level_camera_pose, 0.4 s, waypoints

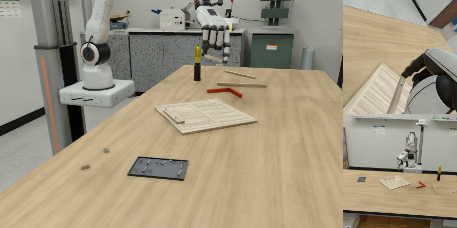R 174 179 1188, -5 100 3, 45 5 -89, 88, tips 21 -8 177, 21 140 178, 9 62 100, -14 58 89, -30 56 80. Base. Camera 1167, 0 34 94, 100 1 0
R543545547495600503545505411088t500500500i500500500m500500500r500500500l500500500 B500500500

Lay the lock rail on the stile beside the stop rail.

R520567524498600502539502408074t500504501i500496501
